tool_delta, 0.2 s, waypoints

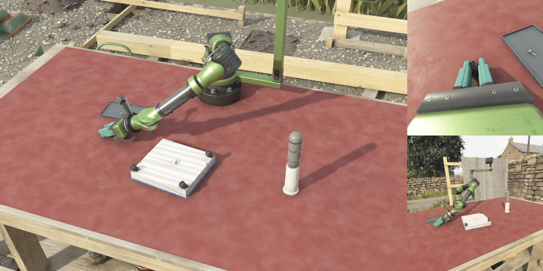R -366 1098 1516, -77 49 41, 48 1 88, 20. Camera 1116, -1 60 80, 100 2 0

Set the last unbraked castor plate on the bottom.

R507502494498499501480
